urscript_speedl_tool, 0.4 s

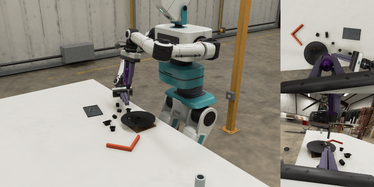R -93 675 1509, 25 14 -96, -97 0 -25, 2. L -80 514 1457, -13 99 -11, -61 0 79, 33. Base. Camera 751, -1 38 93, 100 2 0

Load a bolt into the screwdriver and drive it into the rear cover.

speedl(in_tool([0.000, 0.000, 0.000, 0.00, 0.00, 0.00]), a=5) # right
rq_move(254) # right
speedl(in_tool([-0.025, 0.089, 0.030, -0.02, 0.01, 0.12]), a=5) # left
rq_move(209) # left
set_base([0.000, 0.000, 0.000])
